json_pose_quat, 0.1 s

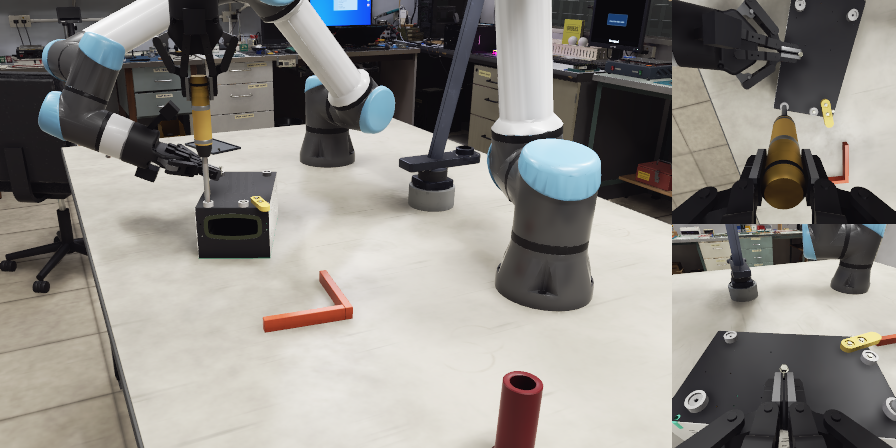R 486 -20 131, -87 31 -39, 34 94 0, 2. L 512 76 305, 0 -1 -100, -97 24 0, 30. Camera 755 1112 471, -40 -84 -36, -91 42 1
{"right": {"position": [0.486, -0.020, 0.131], "rotation": [0.544, -0.144, -0.821, -0.095], "gripper": 0.002}, "left": {"position": [0.512, 0.076, 0.305], "rotation": [0.002, 0.617, -0.787, 0.002], "gripper": 0.030}}

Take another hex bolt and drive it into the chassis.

{"right": {"position": [0.480, -0.017, 0.123], "rotation": [0.541, -0.144, -0.823, -0.096], "gripper": 0.000}, "left": {"position": [0.512, 0.076, 0.302], "rotation": [0.001, 0.617, -0.787, 0.002], "gripper": 0.000}}
